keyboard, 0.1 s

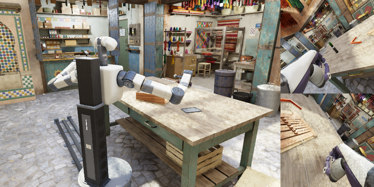R 406 476 1685, 3 99 11, 25 -12 96, 0, tips 17 39 106, 19 52 108, 6 43 70, -10 41 62, -21 40 57. L -491 356 2024, 25 91 34, -55 42 -72, 0, tips 17 -41 106, 20 -50 107, 7 -44 64, -11 -43 57, -21 -41 52. Base. Camera 609, 0 28 96, 100 1 0

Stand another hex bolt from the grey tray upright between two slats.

B 7 13 3.1
